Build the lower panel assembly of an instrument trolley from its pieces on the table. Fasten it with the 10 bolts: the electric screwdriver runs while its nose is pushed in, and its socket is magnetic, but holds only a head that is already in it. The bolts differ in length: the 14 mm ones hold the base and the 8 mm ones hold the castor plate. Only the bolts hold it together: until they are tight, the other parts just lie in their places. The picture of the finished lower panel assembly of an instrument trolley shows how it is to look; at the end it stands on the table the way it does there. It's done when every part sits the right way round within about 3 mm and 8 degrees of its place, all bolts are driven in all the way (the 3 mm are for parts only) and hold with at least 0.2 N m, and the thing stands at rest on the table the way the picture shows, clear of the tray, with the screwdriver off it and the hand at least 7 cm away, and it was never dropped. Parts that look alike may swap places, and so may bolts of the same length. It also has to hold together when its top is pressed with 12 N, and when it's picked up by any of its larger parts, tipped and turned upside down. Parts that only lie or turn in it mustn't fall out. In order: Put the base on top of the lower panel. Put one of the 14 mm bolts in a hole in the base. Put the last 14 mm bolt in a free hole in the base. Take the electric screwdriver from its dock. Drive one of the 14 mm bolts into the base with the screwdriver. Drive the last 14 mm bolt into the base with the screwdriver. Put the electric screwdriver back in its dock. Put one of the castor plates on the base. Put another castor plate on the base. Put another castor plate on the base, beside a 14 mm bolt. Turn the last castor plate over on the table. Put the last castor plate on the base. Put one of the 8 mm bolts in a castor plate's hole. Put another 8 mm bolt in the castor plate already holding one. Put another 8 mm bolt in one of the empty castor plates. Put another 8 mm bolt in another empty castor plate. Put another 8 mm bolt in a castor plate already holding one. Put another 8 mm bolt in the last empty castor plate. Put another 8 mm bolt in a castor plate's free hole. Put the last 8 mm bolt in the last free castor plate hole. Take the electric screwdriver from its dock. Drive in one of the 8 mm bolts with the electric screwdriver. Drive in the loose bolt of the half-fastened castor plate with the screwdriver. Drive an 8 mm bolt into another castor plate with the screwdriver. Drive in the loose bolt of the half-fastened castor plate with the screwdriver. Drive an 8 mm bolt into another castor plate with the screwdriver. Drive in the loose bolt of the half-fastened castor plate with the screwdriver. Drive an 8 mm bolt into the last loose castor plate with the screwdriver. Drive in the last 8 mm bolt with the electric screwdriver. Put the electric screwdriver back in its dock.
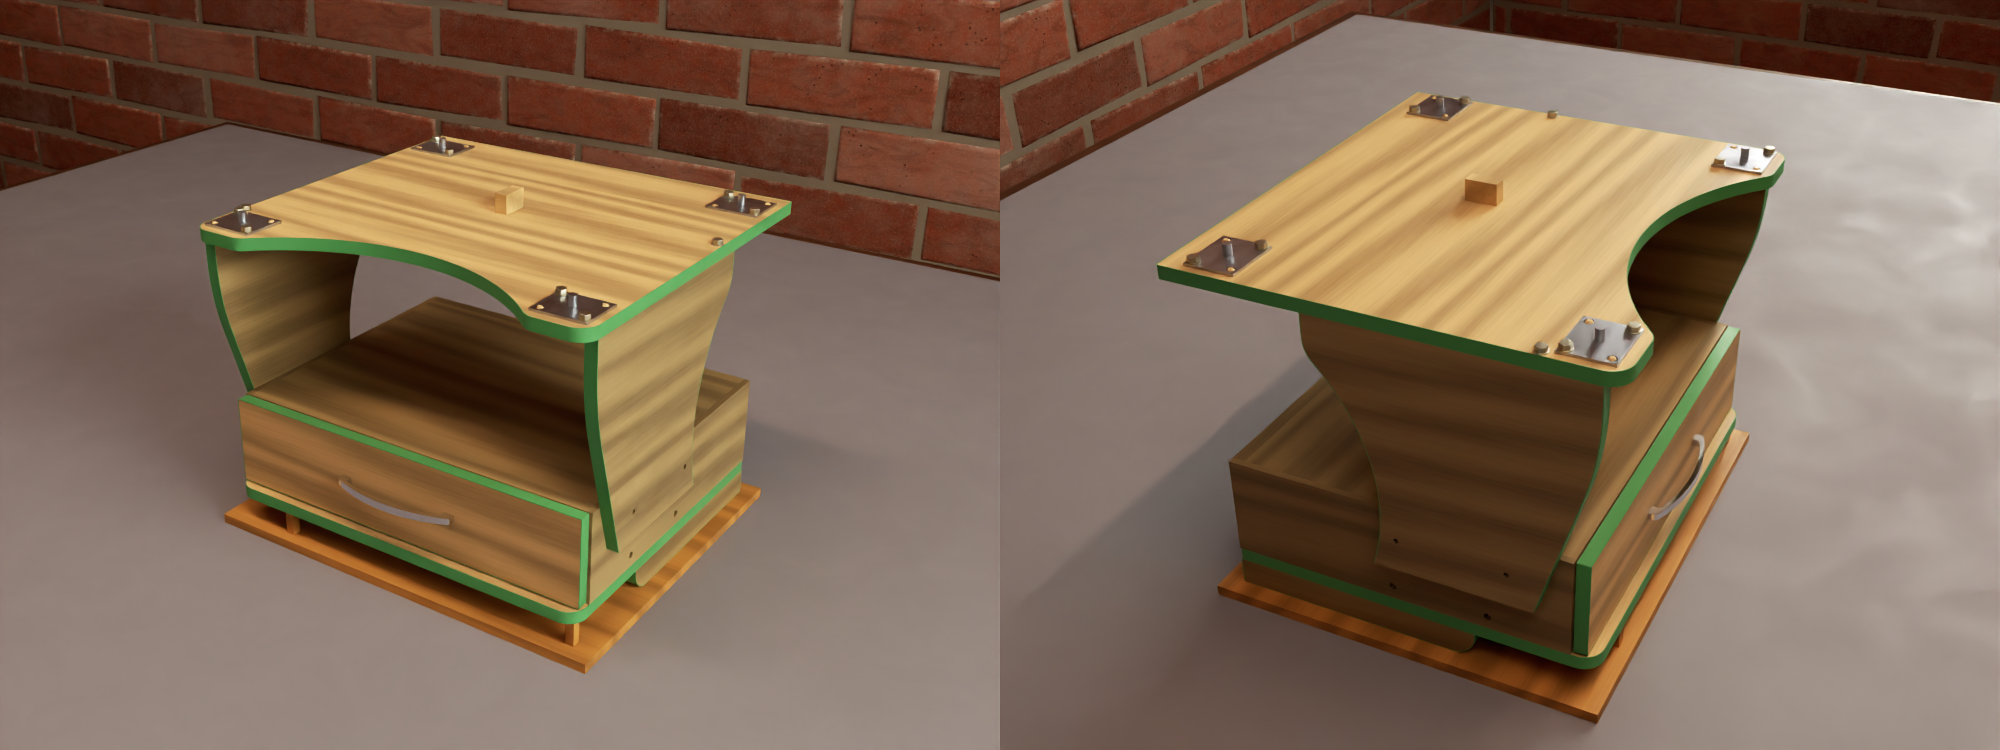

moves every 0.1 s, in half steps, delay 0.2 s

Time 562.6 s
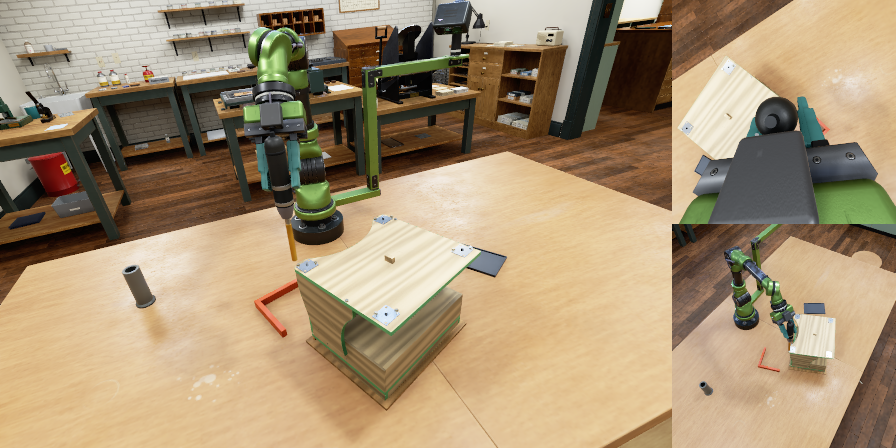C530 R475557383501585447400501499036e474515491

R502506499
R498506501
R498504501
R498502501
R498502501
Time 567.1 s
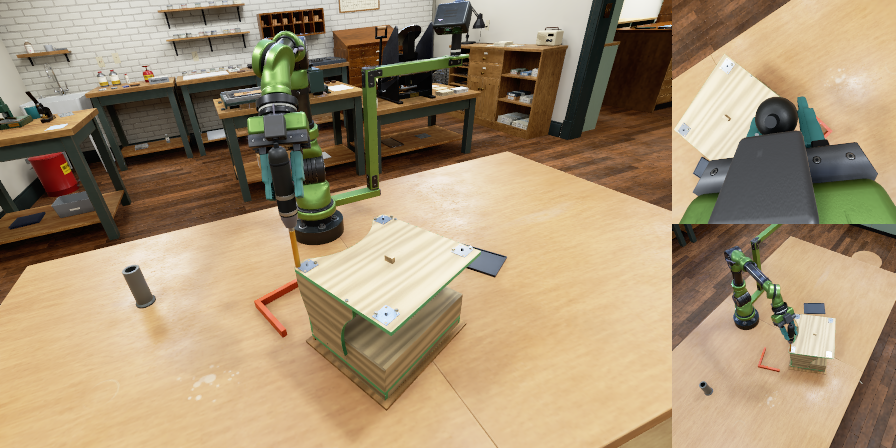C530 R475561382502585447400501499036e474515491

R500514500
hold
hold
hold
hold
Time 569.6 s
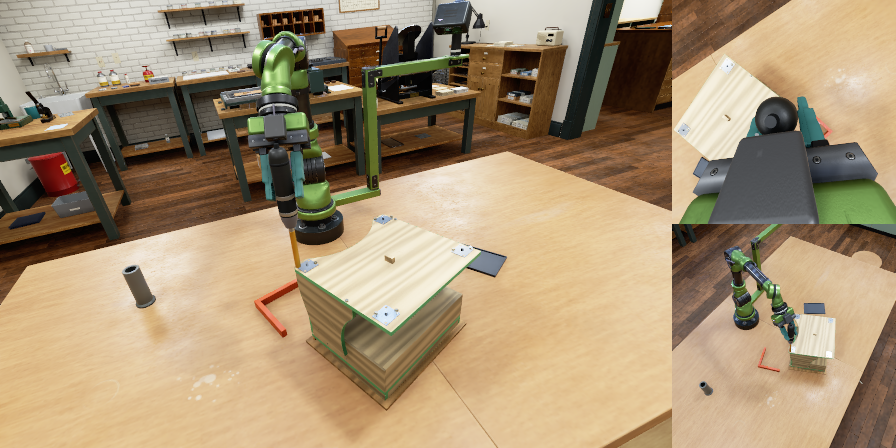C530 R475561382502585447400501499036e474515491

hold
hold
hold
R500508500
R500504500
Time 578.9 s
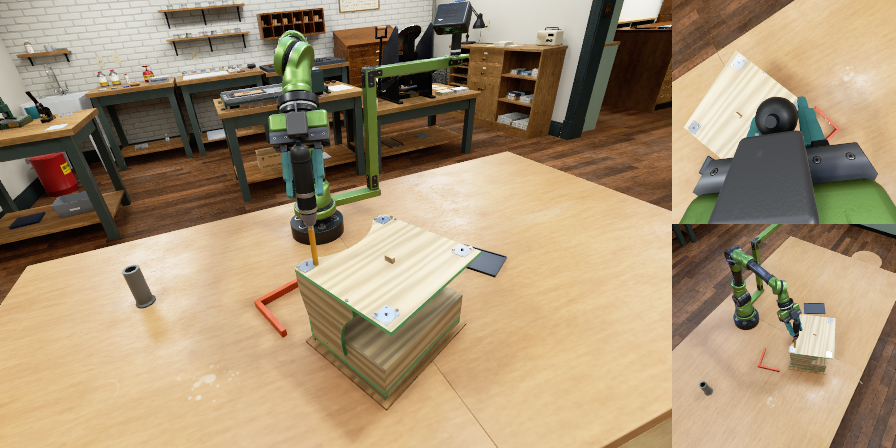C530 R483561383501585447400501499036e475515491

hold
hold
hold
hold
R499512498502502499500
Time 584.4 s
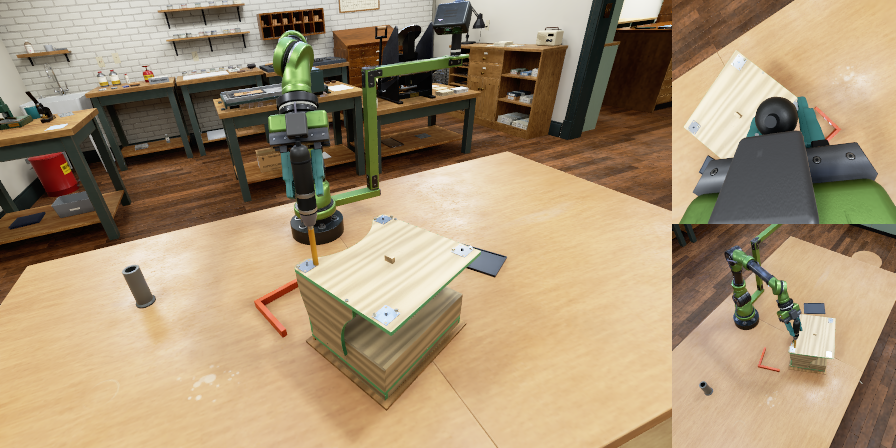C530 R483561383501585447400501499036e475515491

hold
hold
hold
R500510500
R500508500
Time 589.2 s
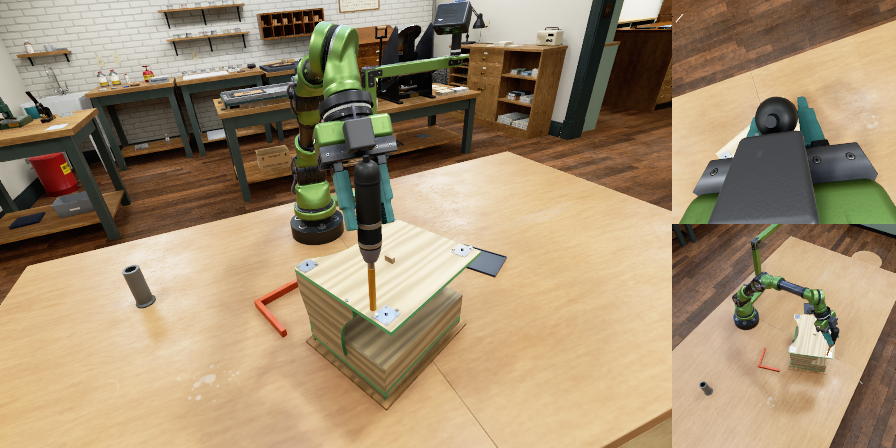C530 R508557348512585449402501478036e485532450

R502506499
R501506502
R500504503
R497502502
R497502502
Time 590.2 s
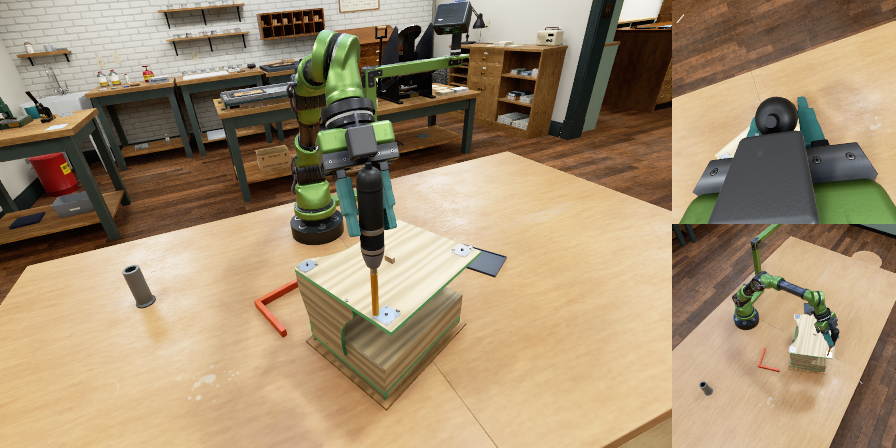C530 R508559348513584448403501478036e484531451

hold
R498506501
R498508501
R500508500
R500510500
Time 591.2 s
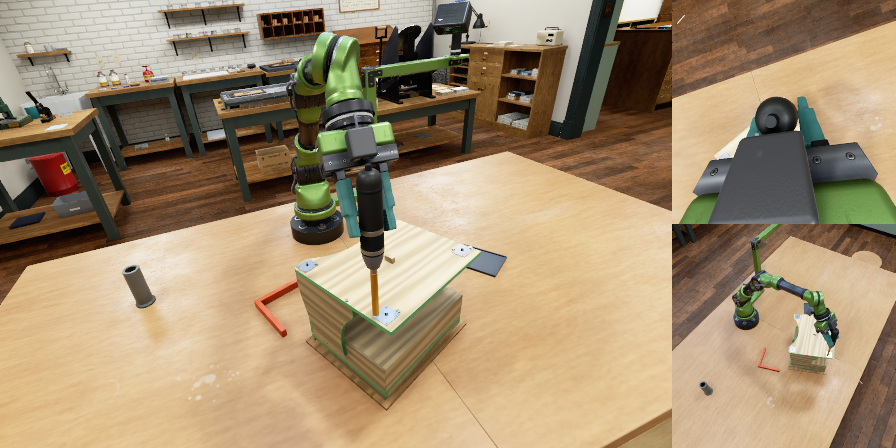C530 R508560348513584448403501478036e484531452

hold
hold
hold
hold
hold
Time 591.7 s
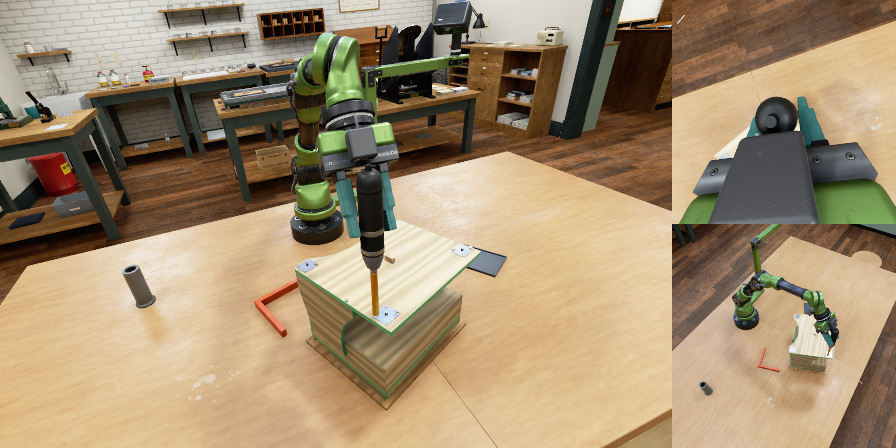C530 R508560348513584448403501478036e484531452

R500512500
R500514500
hold
R500514500
hold
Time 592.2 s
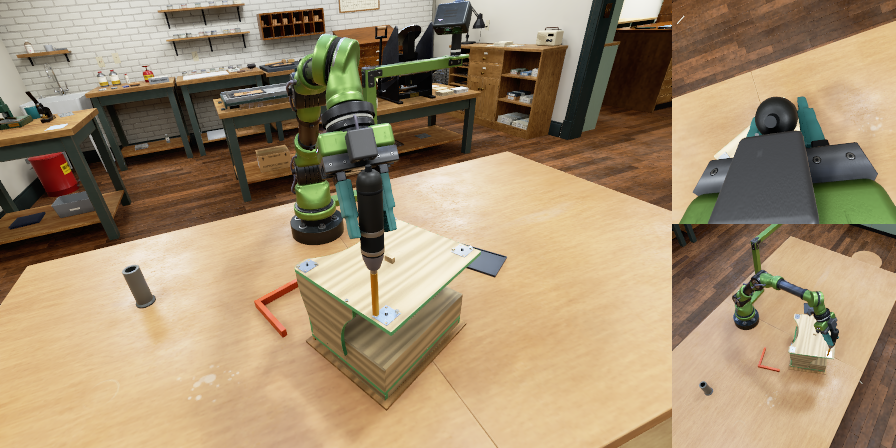C530 R508560348513584448403501478036e484531452

R500514500
hold
R499516498
hold
hold
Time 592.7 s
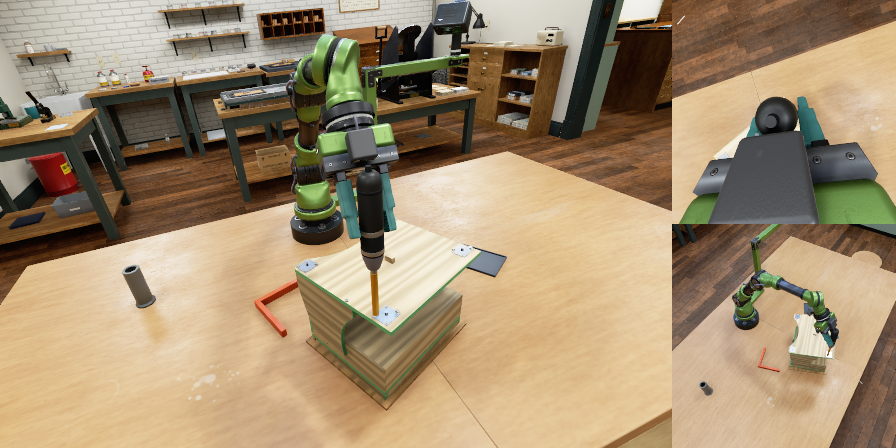C530 R508560348513584447403501478036e484530452

hold
hold
hold
hold
hold
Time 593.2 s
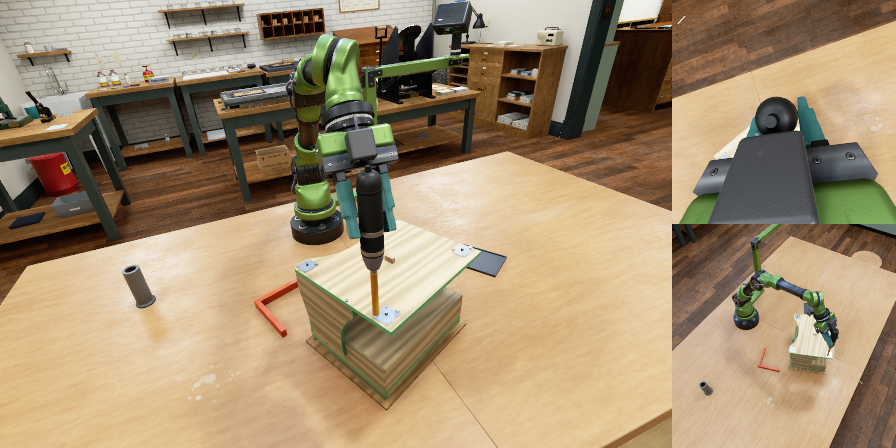C530 R508560348513584447403501478036e484530452

hold
hold
hold
hold
hold
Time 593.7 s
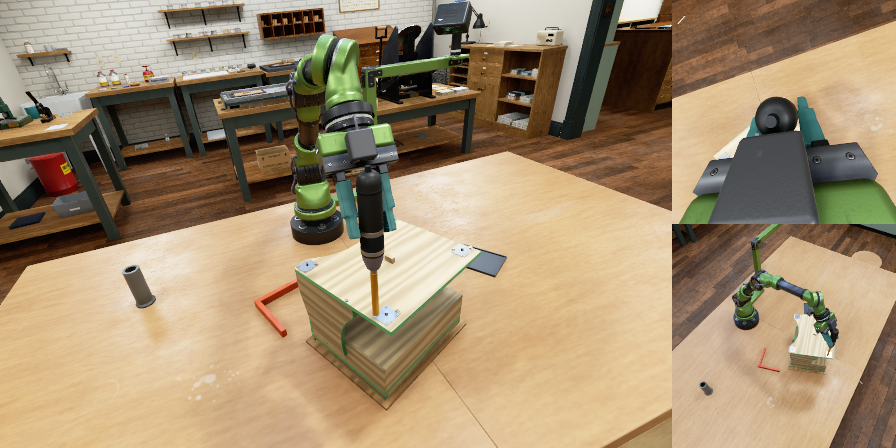C530 R508560348513584447403501478036e484530452

hold
hold
hold
hold
hold
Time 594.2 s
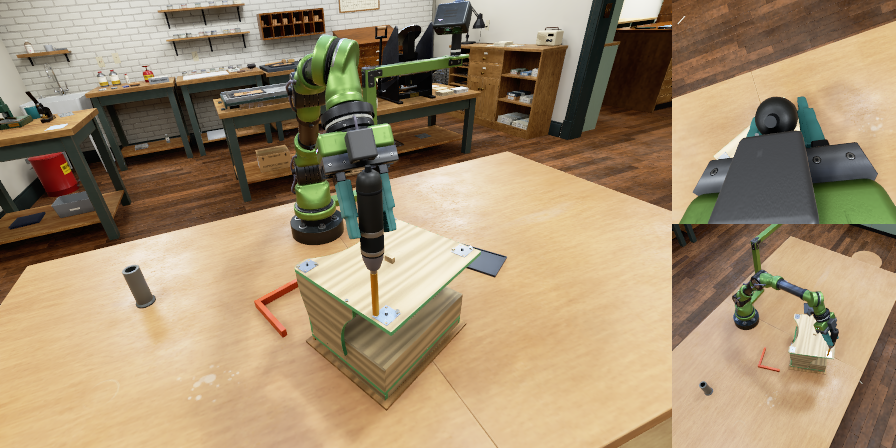C530 R508560348513584447403501478036e484530452

hold
hold
R500518500
hold
hold
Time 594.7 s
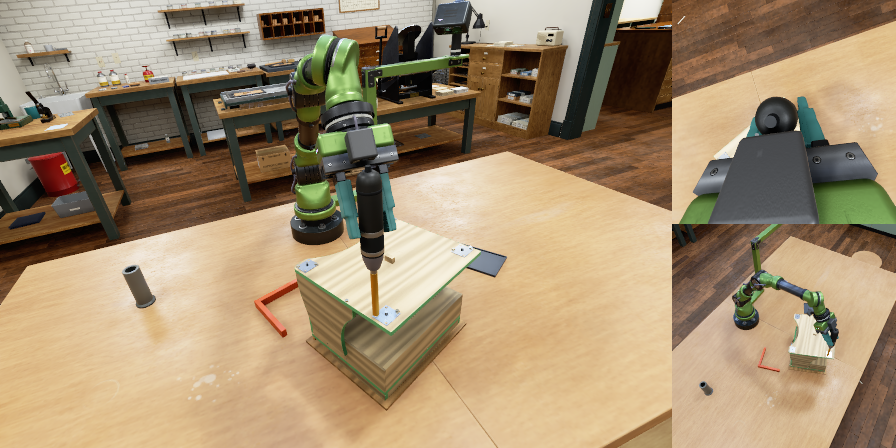C530 R508560348513584447403501478036e484530452

hold
hold
hold
hold
Re511506495
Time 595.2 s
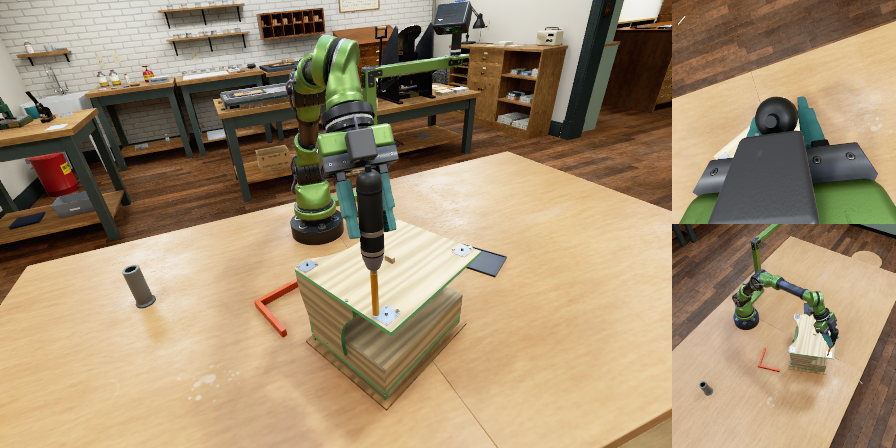C530 R508560348513584447403501478036e484530452

hold
hold
hold
hold
hold
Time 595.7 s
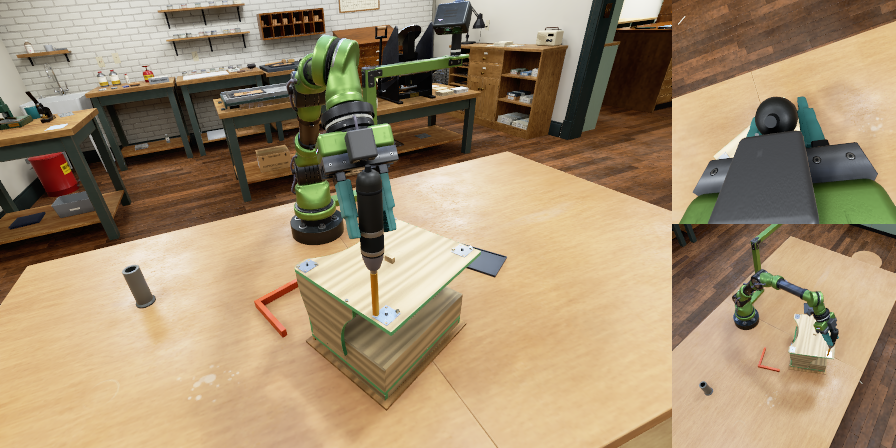C530 R508560348513584447403501478036e484530452

hold
hold
hold
hold
hold
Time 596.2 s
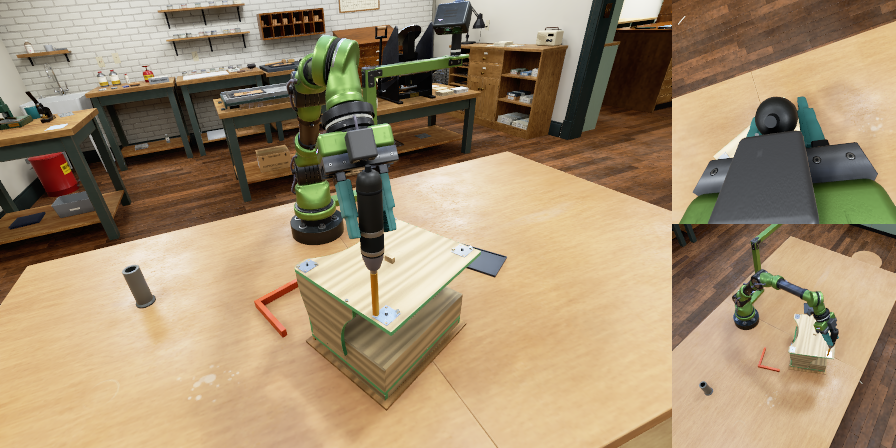C530 R508560348513584447403501478036e484530452

hold
hold
hold
hold
R499516498
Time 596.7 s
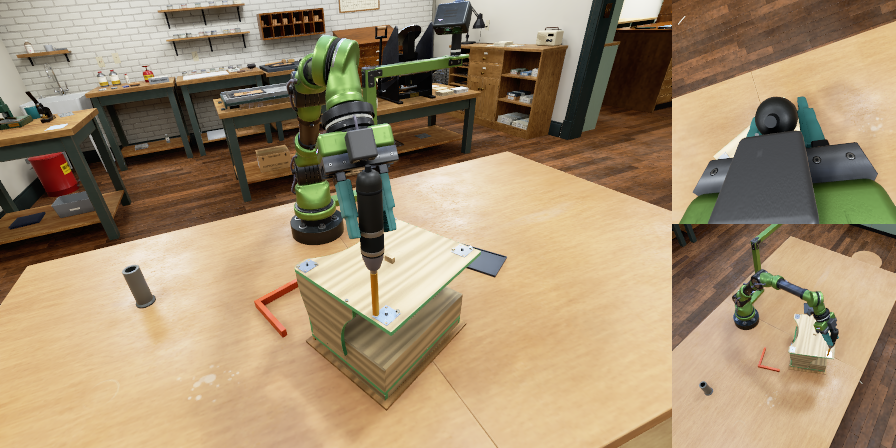C530 R508560348513584447403501478036e484530452

R499514498
R499510498
R500504500
R501498502
R503490505
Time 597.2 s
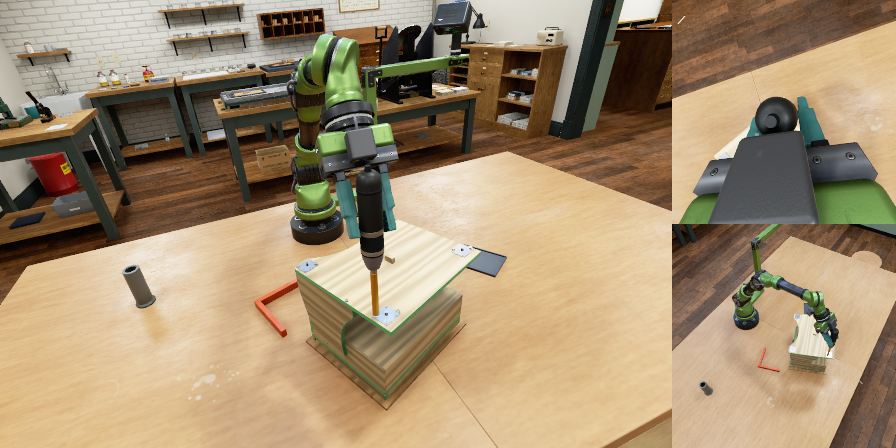C530 R508560348513584448403501478036e485531452

R506486508
R510480510
R511484509
R510490507
R508494504
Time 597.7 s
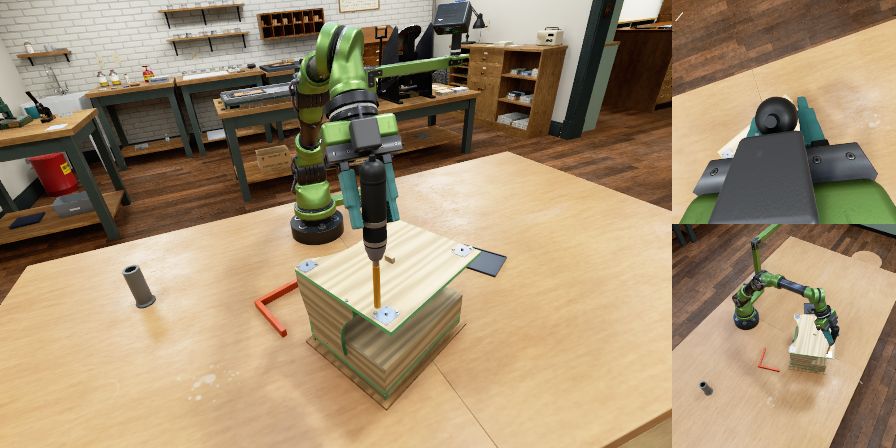C530 R510557350512585449402501478036e486531452

R504498502
hold
hold
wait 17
R498498497
R495500496
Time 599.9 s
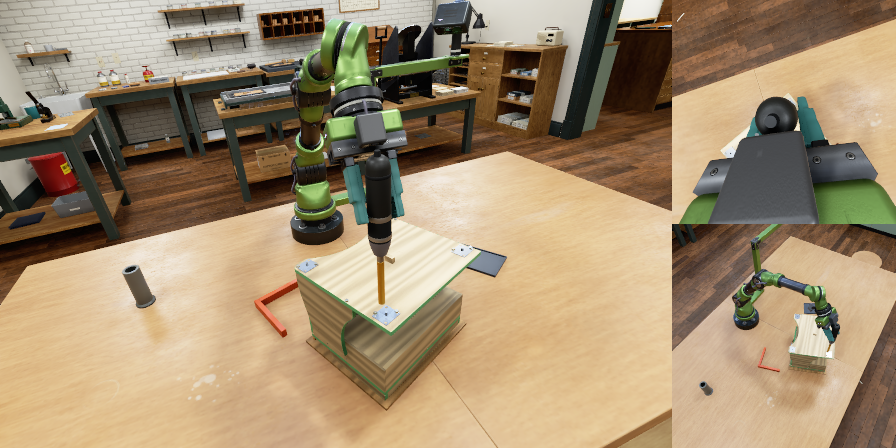C530 R511557350512585449402501478036e486531452

R494500495
R493500493
R491502491
R493502493
R494504495
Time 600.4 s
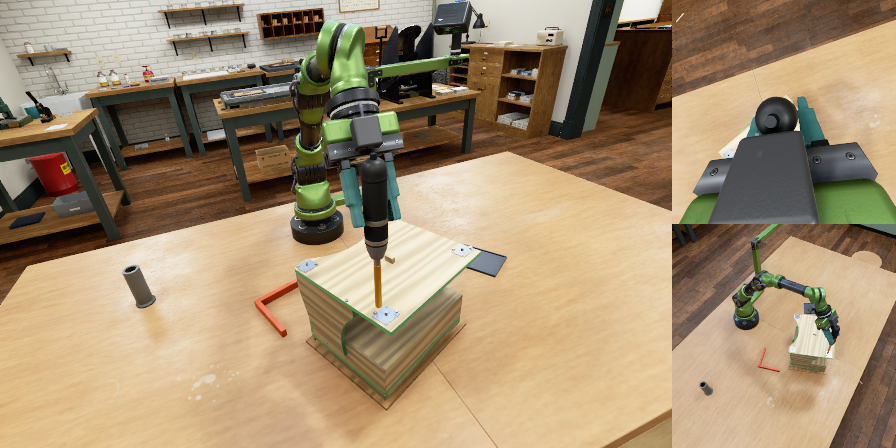C530 R509557349512585449402501478036e486532451

R495506496
R497508500
R498506501
R500504500
hold
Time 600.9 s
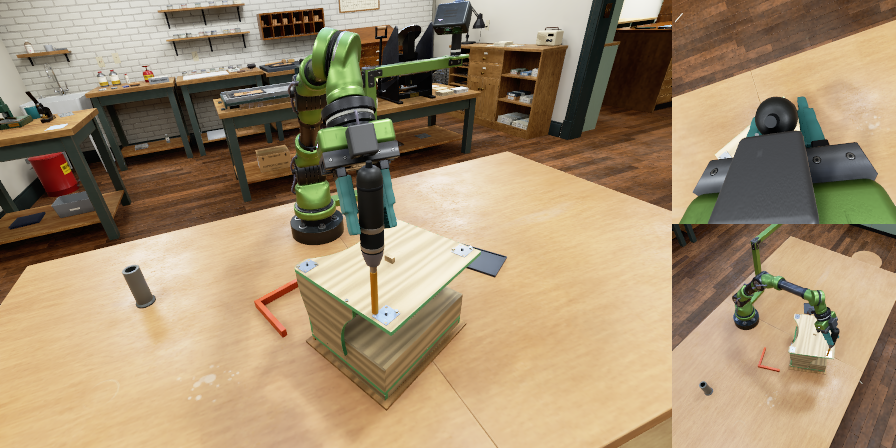C530 R508559348513585449403501478036e485532451

R500502497
R499502496
R499502496500500500500
hold
hold
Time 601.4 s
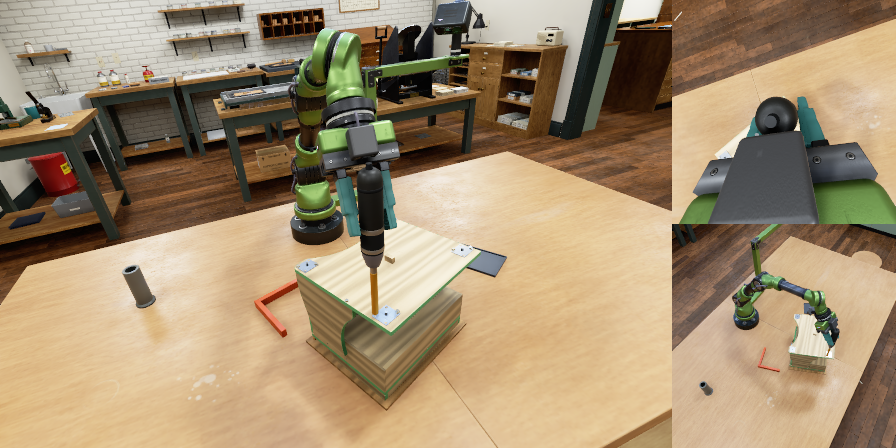C530 R508559348513585449403501478036e485532450

R502504499
R502506499
hold
R500508497
R500510497
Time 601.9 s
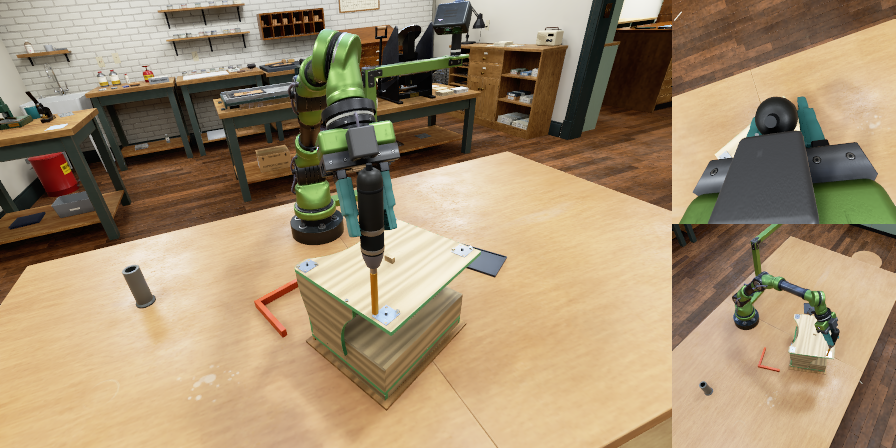C530 R508559348512585449402501478036e485532450

R499510498
hold
R500510497
hold
hold
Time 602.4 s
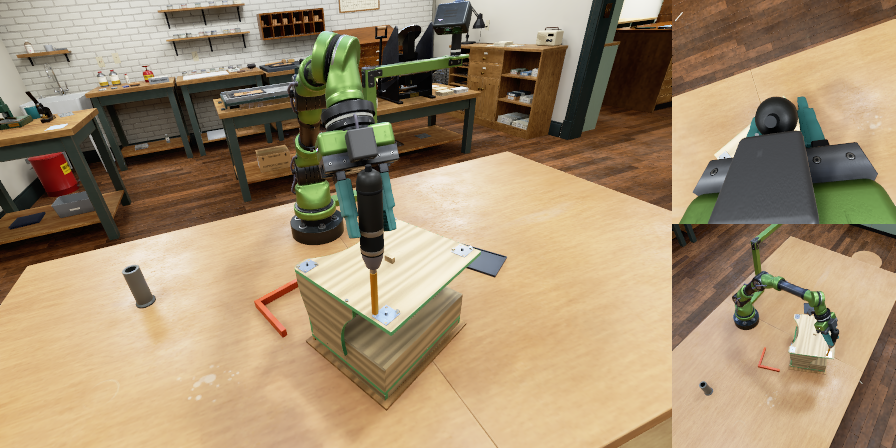C530 R508560348513585449403501478036e485532451

hold
hold
hold
hold
hold
hold
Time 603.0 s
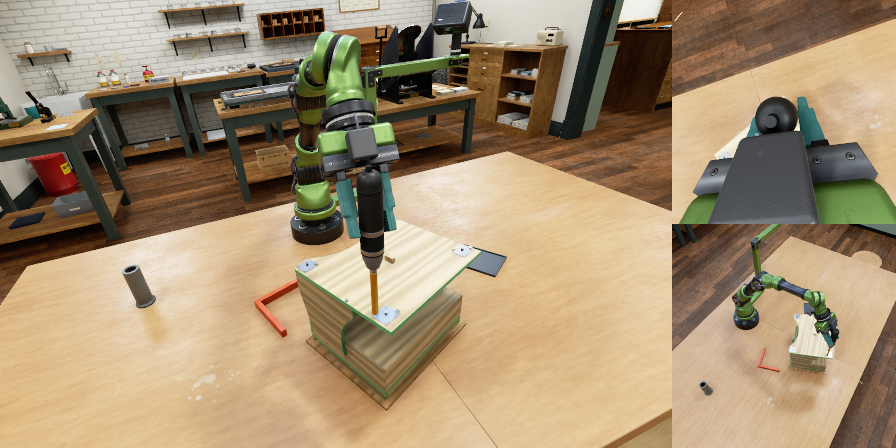C530 R508560348513585449403501478036e485532451

R500510497
R500512497
hold
hold
R500512497
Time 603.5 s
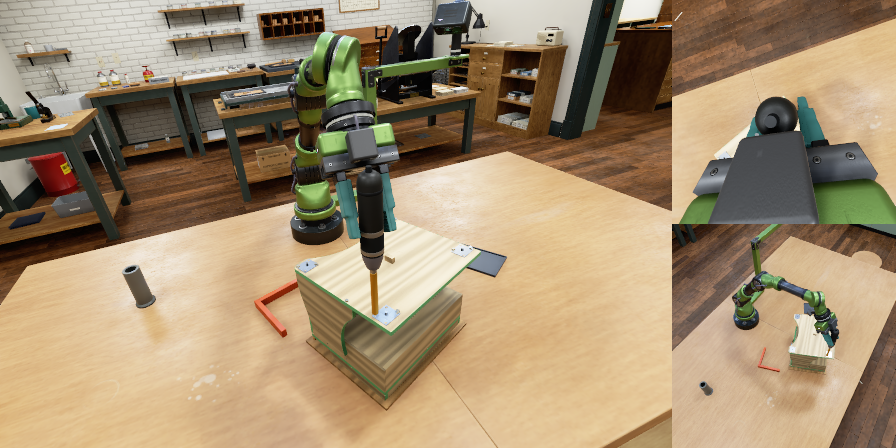C530 R508560348513585449403501478036e485532451

hold
hold
hold
R500514497
hold
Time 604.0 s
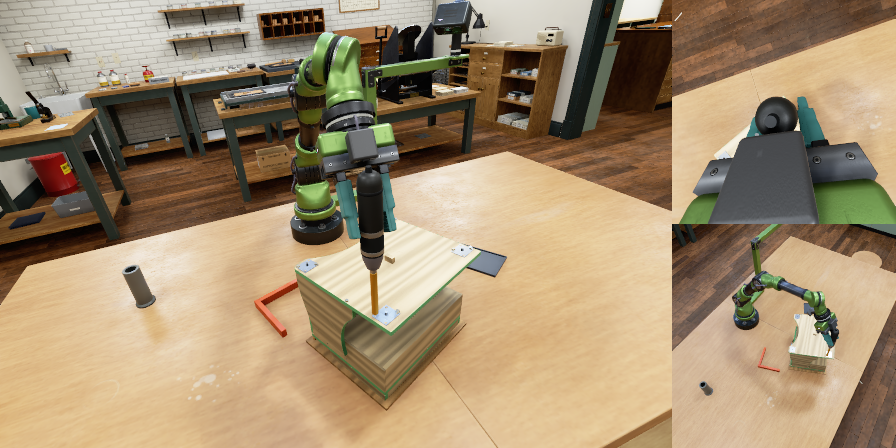C530 R508560348513585449403501478036e485532451

hold
R500512497
hold
hold
hold
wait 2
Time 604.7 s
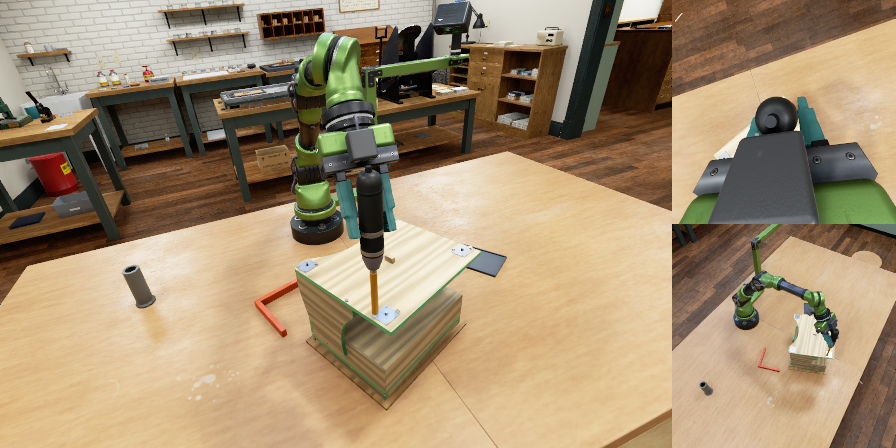C530 R508560348513585449402501478036e485531451

hold
hold
R500514497
hold
hold
R500512497
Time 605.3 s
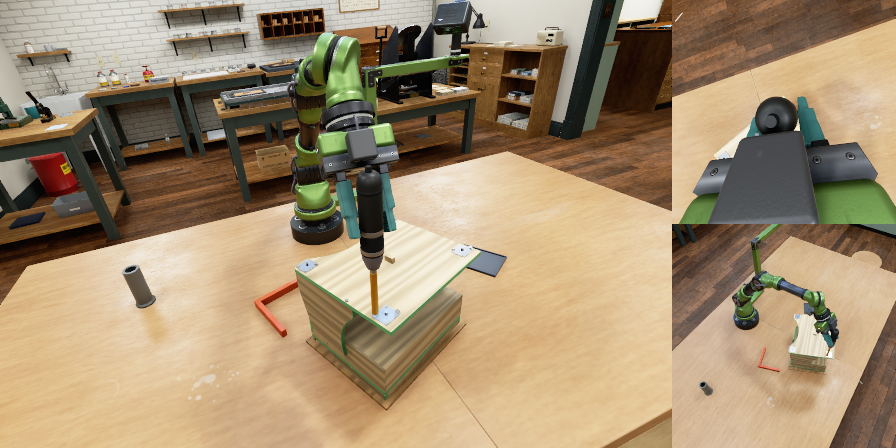C530 R508560348513585449402501478036e485531451

hold
hold
hold
hold
hold
hold
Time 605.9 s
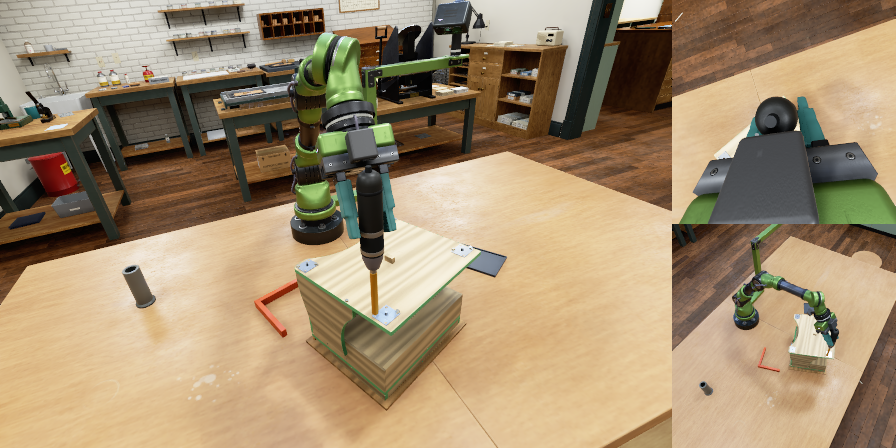C530 R508560348513585449402501478036e485531451

hold
hold
hold
hold
hold
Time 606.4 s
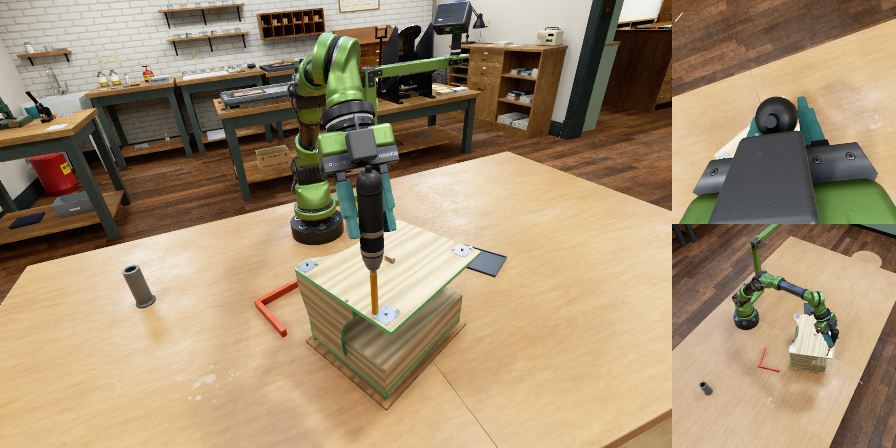C530 R508560348513585449402501478036e485531451

hold
hold
hold
hold
hold
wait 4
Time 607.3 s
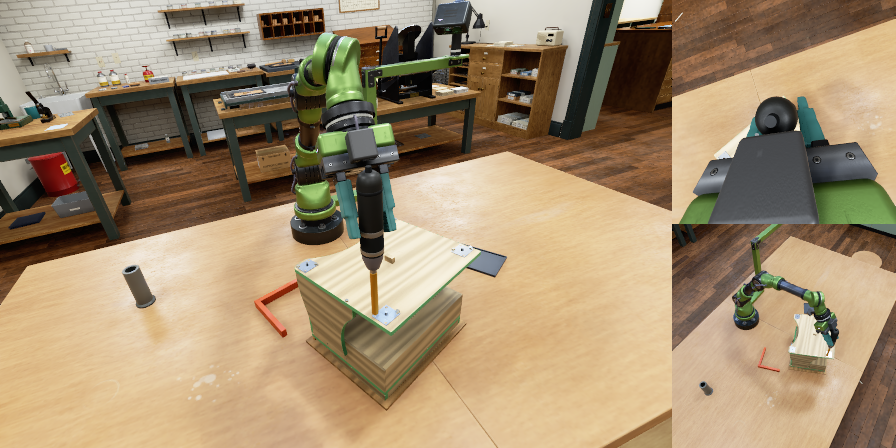C530 R508560348513585449402501478036e485531451

hold
hold
hold
hold
hold
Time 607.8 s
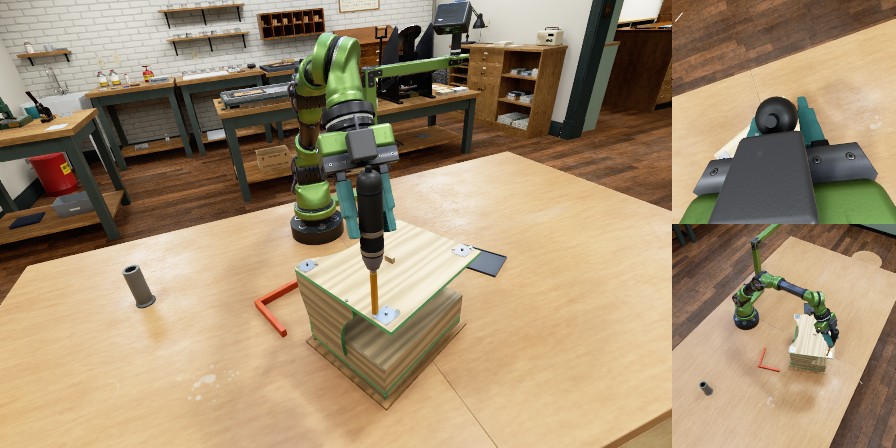C530 R508560348513585449402501478036e485531451

R500510497
R500506497
R500498497
R499492498
R494486502
R487480507498500501500
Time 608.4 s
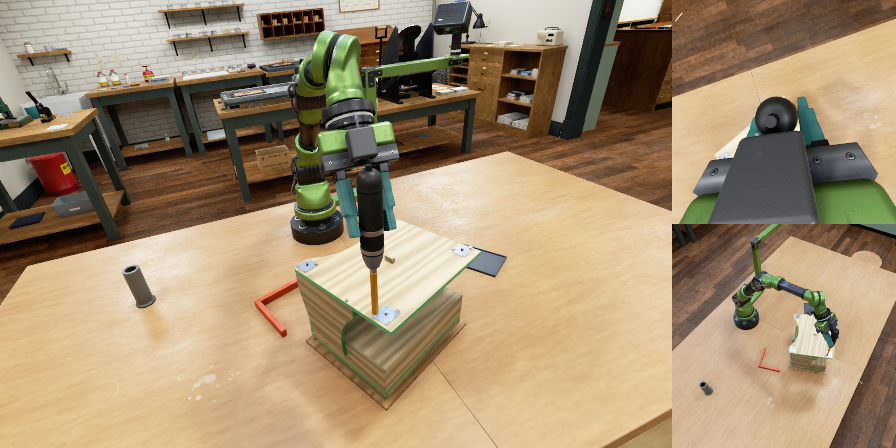C530 R508559348513585449402501478036e485532450

R486478508
R486486505498500501500
hold
hold
hold
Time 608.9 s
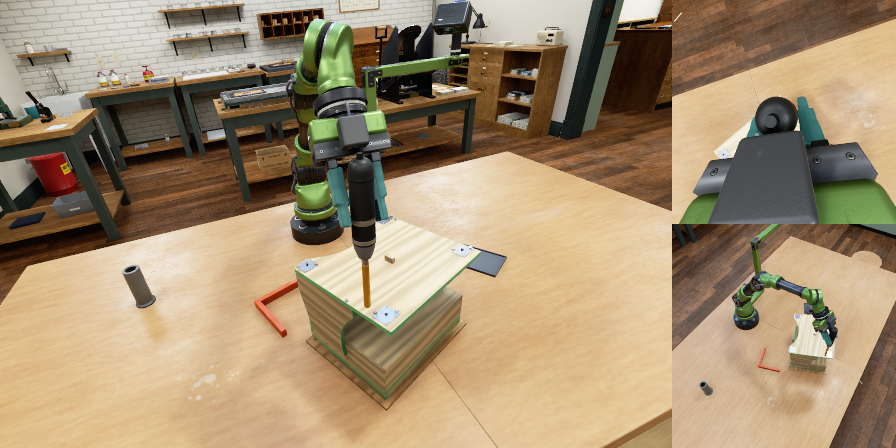C530 R505556349512585448402500478036e484531451

hold
hold
hold
hold
hold
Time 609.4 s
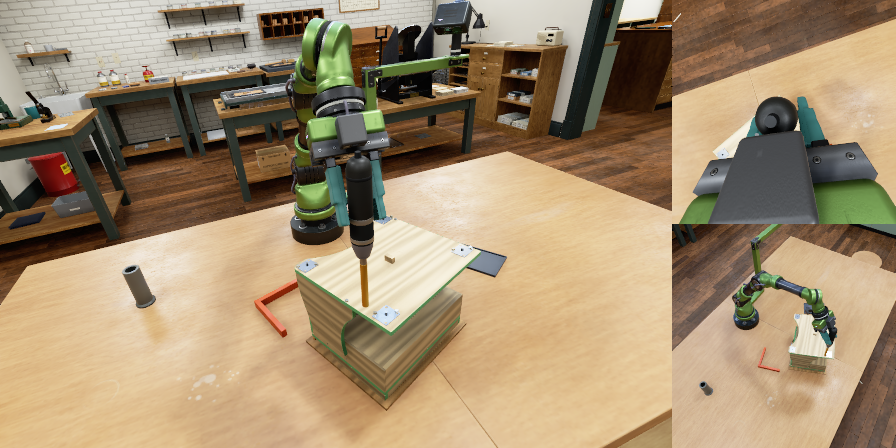C530 R505556349512585448402500478036e484531451

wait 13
R502500499
R506502498
R510502497
R510502497
R508504497502500499500
R508504497
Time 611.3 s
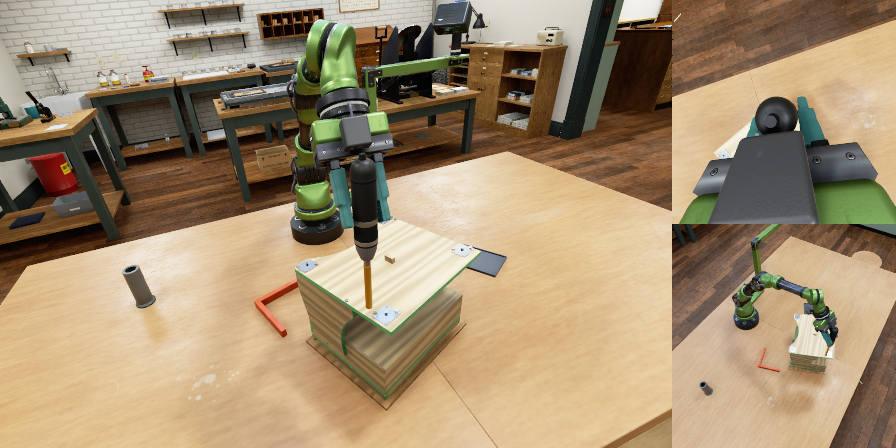C530 R507557348512585448402500478036e485532451

R506506498499500498500
R504506499
R502506499
R500506500
R500504500
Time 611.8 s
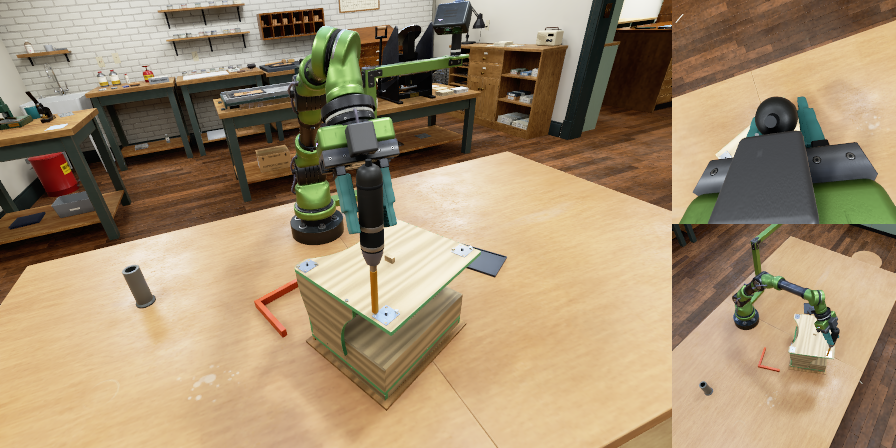C530 R508559348513585448402501478036e485532450

R499502498
R500502497
R499502496
hold
R501502494
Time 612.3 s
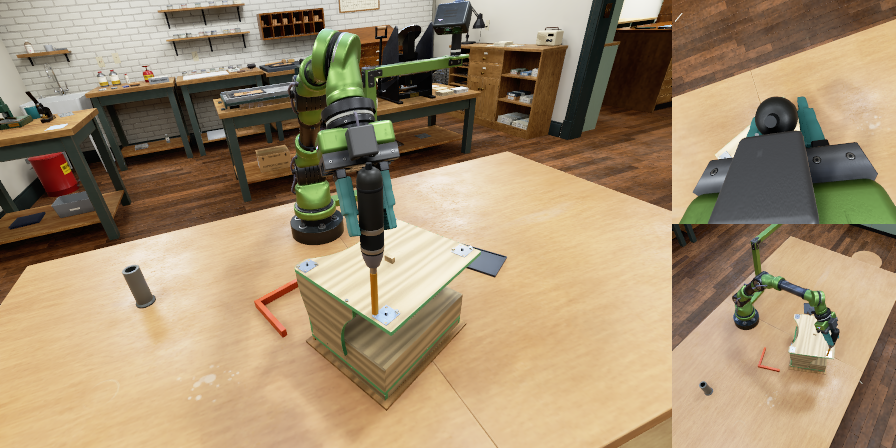C530 R508559348513585449402501478036e485532450

R502502496
R503502498
hold
R503502500
R501502502
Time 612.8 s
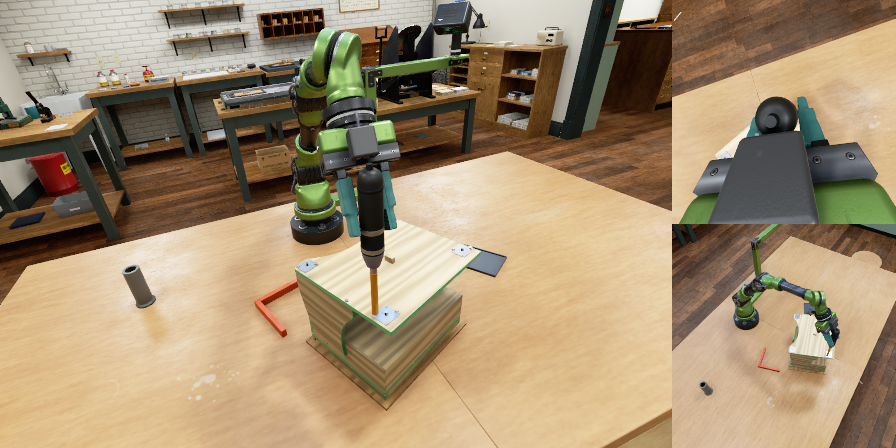C530 R508559348512585449402501478036e485532450

R500502500
R497502500
R498502497
R497502495
hold
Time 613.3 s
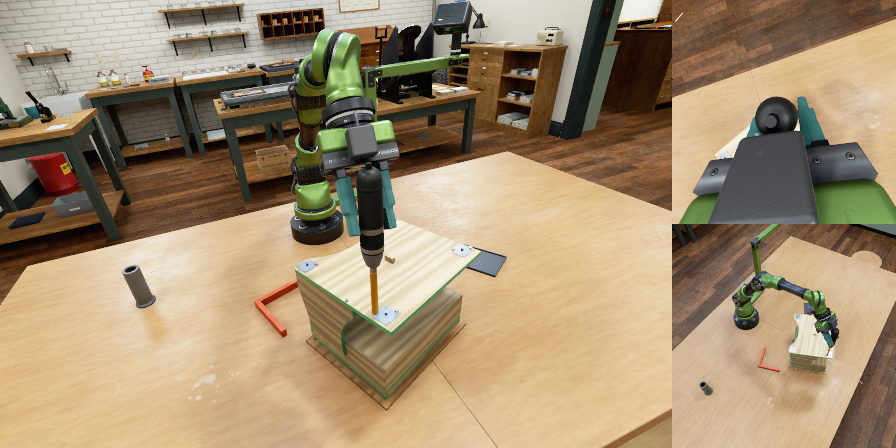C530 R508559348513585449403502478036e485532451

R498502494
R501502494
R504500495
hold
hold
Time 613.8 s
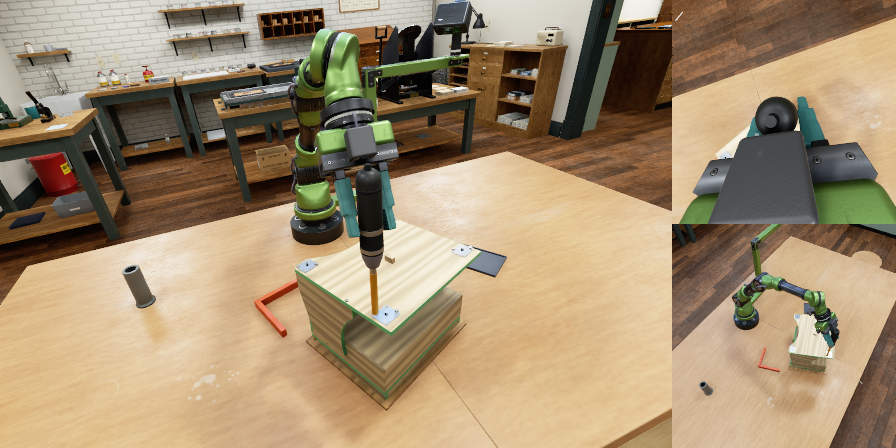C530 R508559348513585450402502478036e485533449

R500502497497500500500
R499502498
R499502498
R499504496
R499506496
